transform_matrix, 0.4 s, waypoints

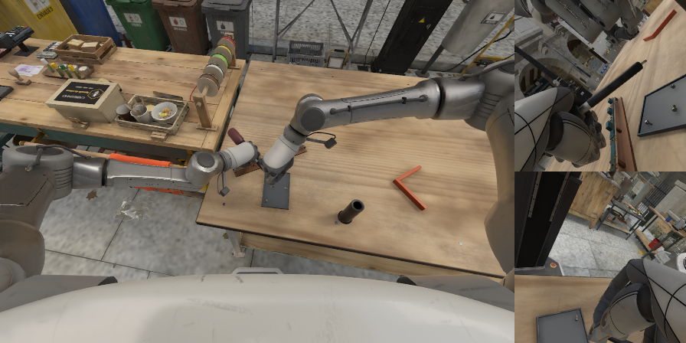R 444 -60 119, 0 1 -100, -64 77 0, 0, tips 19 47 122, 20 56 123, 7 49 68, -11 47 61. L 561 11 56, 43 -24 -87, -41 81 -42, 0, tips 24 -69 112, 22 -45 68, 6 -43 69, -11 -41 63. Base. Head 0 58. Camera 125 0 683, 53 0 -85, 0 -100 0
right matrix: -0.768 -0.640 0.001 0.444 -0.640 0.768 0.005 -0.060 -0.004 0.004 -1.000 0.119; gripper: 0.000; thumb: 0.019 0.047 0.122; index: 0.020 0.056 0.123; middle: 0.007 0.049 0.068; ring: -0.011 0.047 0.061
left matrix: -0.804 -0.405 0.435 0.561 -0.536 0.810 -0.238 0.011 -0.256 -0.424 -0.869 0.056; gripper: 0.000; thumb: 0.024 -0.069 0.112; index: 0.022 -0.045 0.068; middle: 0.006 -0.043 0.069; ring: -0.011 -0.041 0.063
base: 0.000 0.000 0.000
head: 0.000 1.013

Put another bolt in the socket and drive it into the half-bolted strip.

right matrix: -0.929 -0.367 -0.043 0.472 -0.367 0.930 -0.015 -0.074 0.046 0.002 -0.999 0.115; gripper: 0.018; thumb: 0.015 0.025 0.122; index: 0.017 0.076 0.123; middle: 0.007 0.045 0.078; ring: -0.011 0.043 0.071
left matrix: -0.739 -0.361 0.569 0.594 -0.498 0.862 -0.100 0.030 -0.455 -0.357 -0.816 0.099; thumb: 0.024 -0.071 0.111; middle: 0.006 -0.048 0.068; ring: -0.011 -0.043 0.060
